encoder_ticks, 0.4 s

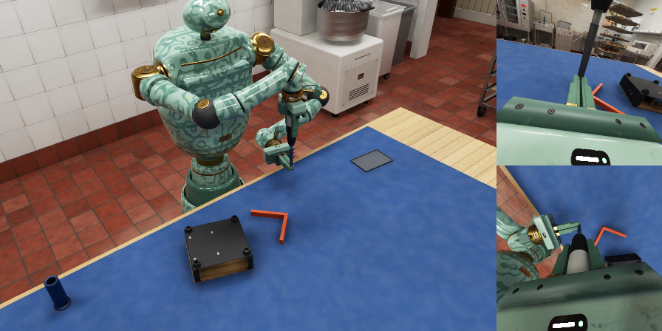R joints 95 -4 -71 76 133 -138 -125, 469 73 283, 1 0 -100, 97 -25 1, 30. L joints 53 36 -103 118 -27 -94 -48, 460 75 127, 97 -25 -1, -25 -97 0, 2. Torso joints 300. Base. Camera 1365 -722 1008, -67 46 -59, 59 81 -5
3127,2000,1242,2916,3563,480,629,30,2650,2457,871,3385,1738,976,1506,2,300,0,0,2048

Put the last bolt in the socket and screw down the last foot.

3126,1999,1242,2913,3565,480,628,0,2655,2451,857,3371,1723,964,1529,0,301,0,0,2048
